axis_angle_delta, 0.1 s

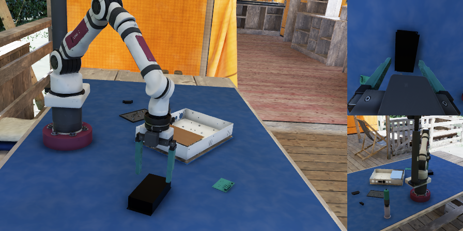R 305 -333 72, -1 0 -100, -92 39 1, 78. Camera 282 -1167 557, 7 93 -35, 100 -5 8

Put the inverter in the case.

position: -0.8 -0.7 -1.5; rotation: -0.77 -0.49 0.40 0.8
